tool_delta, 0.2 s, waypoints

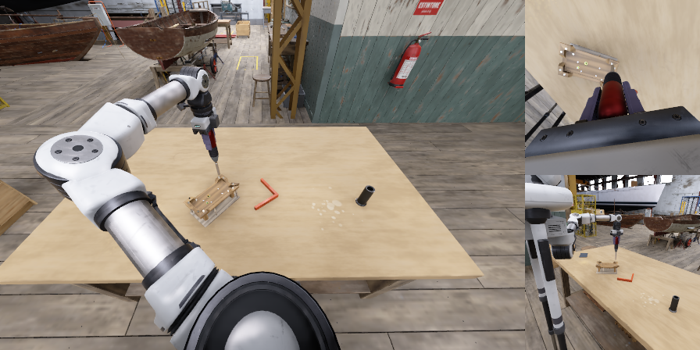R -197 399 552, 0 100 0, 15 0 99, 36. Base. Head 0 46. Camera 680, 0 72 69, 100 0 0

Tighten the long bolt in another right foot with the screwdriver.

R504498504500500500464 B500500500
